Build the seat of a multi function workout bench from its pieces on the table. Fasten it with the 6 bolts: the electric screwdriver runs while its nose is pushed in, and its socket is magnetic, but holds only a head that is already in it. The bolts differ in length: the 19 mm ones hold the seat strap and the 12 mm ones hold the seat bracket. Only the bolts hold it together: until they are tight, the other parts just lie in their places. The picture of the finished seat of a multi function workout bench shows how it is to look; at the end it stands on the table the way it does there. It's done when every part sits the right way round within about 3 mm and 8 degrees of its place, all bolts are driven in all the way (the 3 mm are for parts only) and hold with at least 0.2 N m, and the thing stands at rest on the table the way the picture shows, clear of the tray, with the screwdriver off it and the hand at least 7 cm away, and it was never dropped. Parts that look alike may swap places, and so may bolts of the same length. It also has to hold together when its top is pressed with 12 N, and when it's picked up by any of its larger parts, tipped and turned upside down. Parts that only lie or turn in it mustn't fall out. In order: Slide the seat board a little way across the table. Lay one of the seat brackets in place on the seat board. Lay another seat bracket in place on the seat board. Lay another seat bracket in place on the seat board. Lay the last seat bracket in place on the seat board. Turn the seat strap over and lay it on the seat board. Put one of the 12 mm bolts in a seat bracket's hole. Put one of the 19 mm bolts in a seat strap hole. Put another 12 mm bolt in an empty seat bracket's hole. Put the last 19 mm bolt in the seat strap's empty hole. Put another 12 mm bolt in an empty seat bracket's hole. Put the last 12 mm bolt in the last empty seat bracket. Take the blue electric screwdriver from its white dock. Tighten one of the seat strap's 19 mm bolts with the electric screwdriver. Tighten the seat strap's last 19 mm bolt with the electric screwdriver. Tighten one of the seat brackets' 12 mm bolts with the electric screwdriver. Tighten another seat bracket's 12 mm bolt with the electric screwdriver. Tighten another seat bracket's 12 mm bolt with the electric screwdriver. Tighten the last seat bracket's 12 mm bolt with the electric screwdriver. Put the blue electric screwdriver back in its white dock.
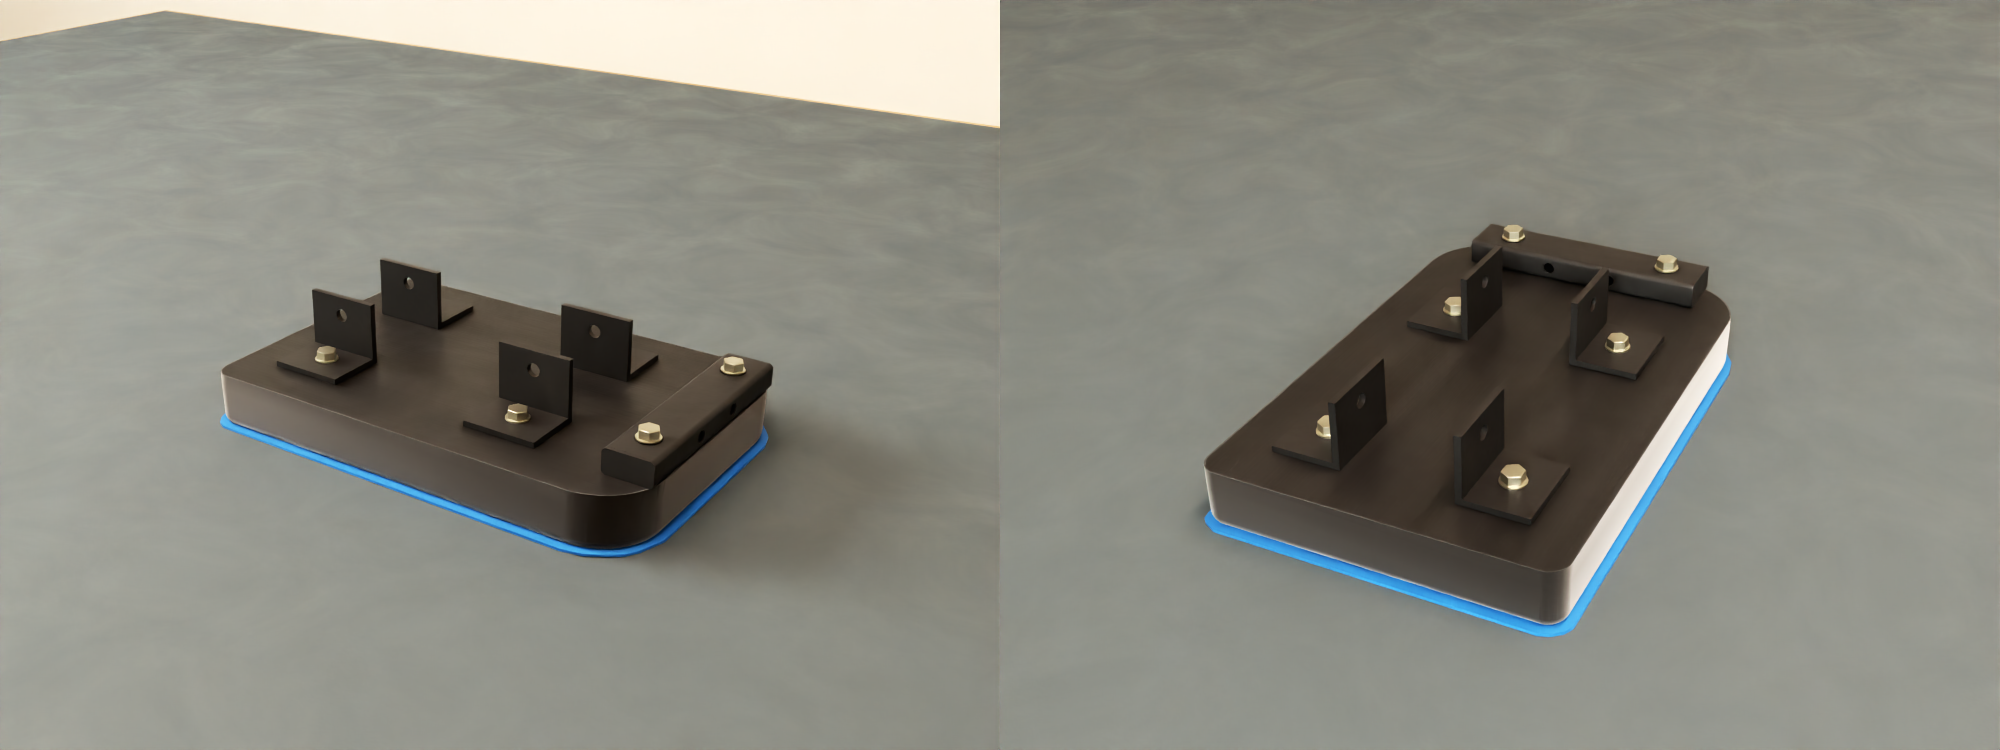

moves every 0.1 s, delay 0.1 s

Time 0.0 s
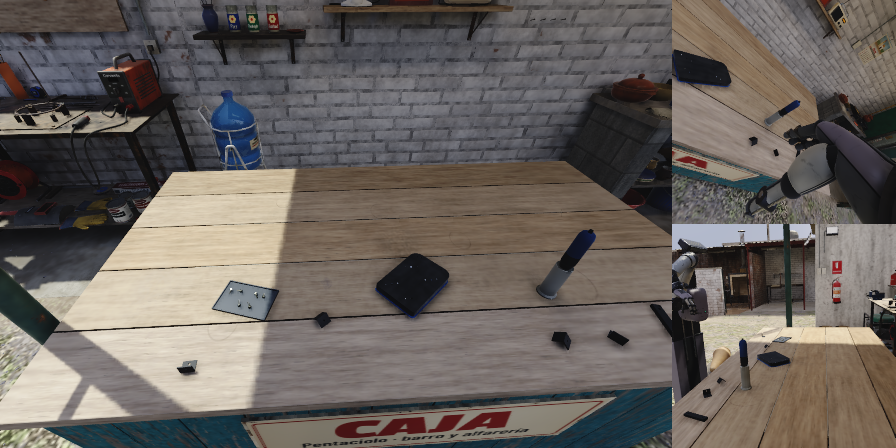C539 R611584290500600500534500594081t513490603i518589604m503589605r489590602e536516253 E520540

R499499500
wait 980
B501500502
B504501511
B510502527
B517504544
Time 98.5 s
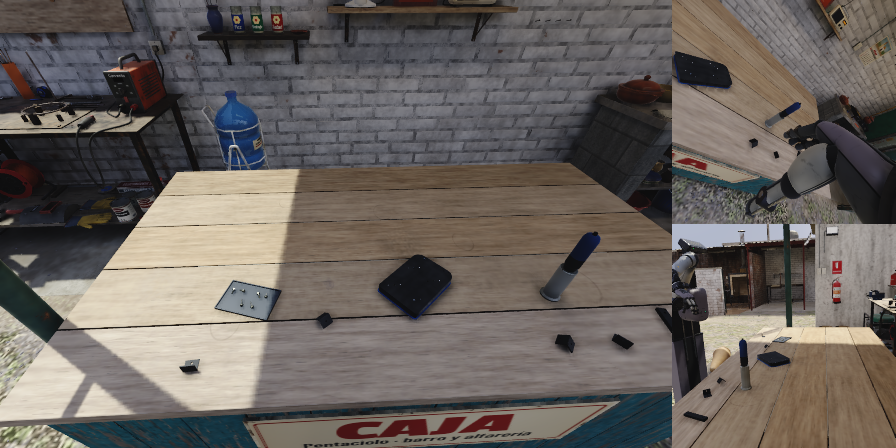C539 R609583294500600500532500595081t513490603i518589604m503589605r489590602e535516256 E520540

B522506557
B526507567
B528508572
B527508572
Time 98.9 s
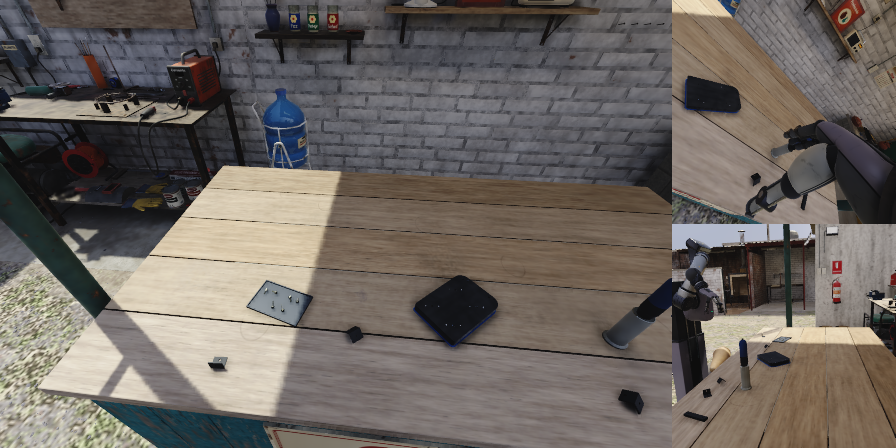C539 R608585303500600500529500596081t513490603i518589604m503589605r489590602e536518261 E520540

B525507567
B521505557
B517504544
B510503528
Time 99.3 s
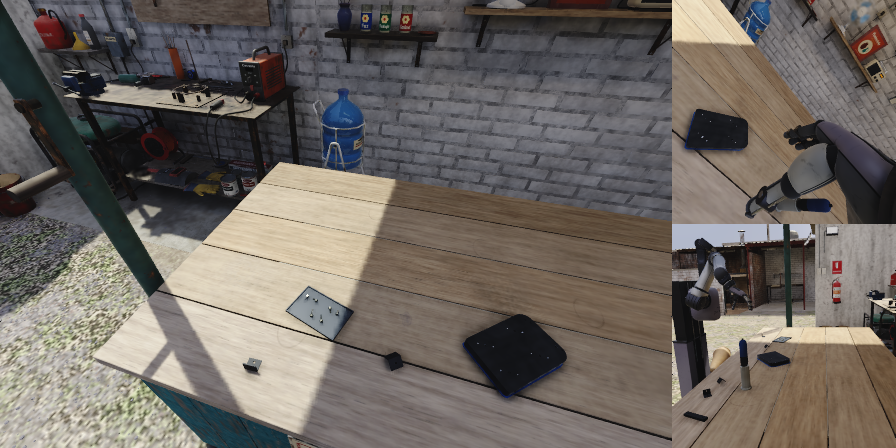C540 R609584295500600500533500594081t513490603i518589604m503589605r489590602e535517255 E520540

hold
hold
hold
hold
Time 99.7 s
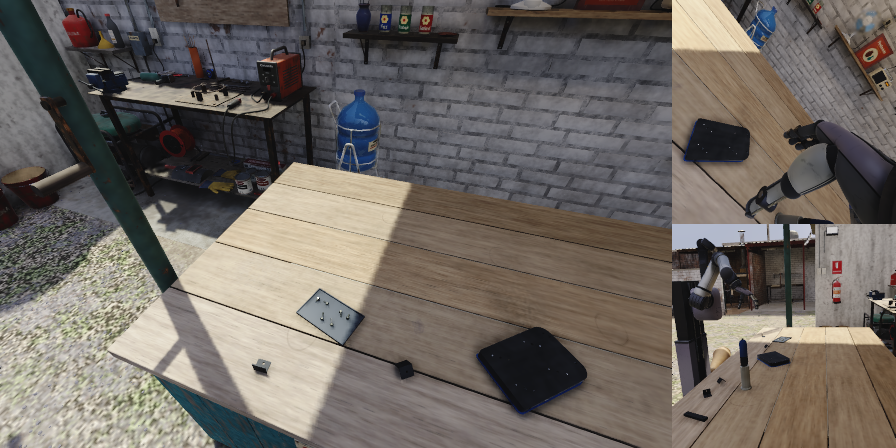C539 R609580294500600500534500594081t513490603i518589604m503589605r489590602e535513257 E520540

hold
hold
hold
hold
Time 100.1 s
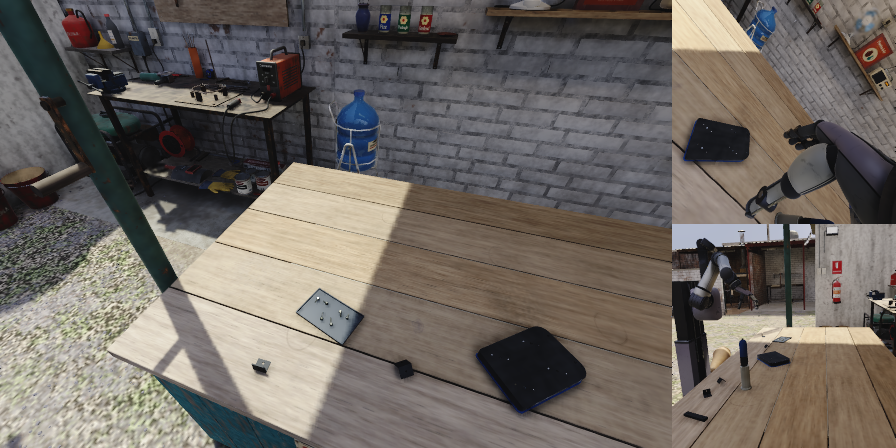C539 R609580295500600500534500594081t513490603i518589604m503589605r489590602e535513257 E520540

hold
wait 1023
Rr500497501
Ri501500500m501500500r500480500
Ri502500500r501451484
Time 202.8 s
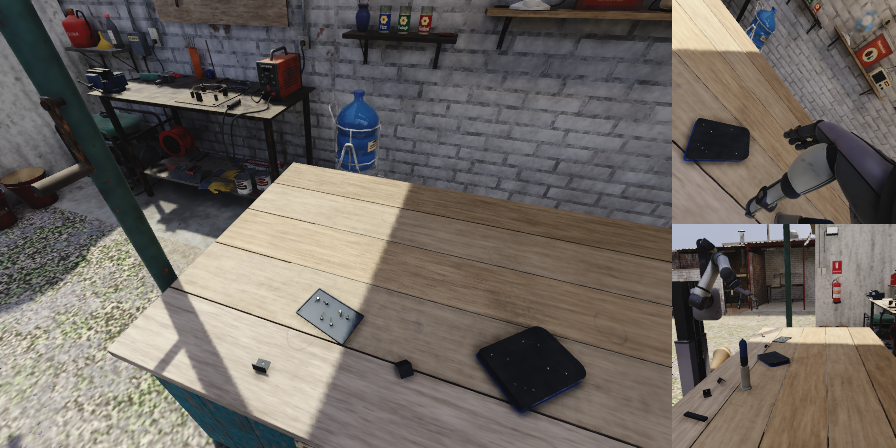C539 R609580295500600500534500594081t513490603i518589604m503589605r489588603e535513257 E520540

Rm502500500r502450462
Rr502469457
Rr501492473
Rr501499490
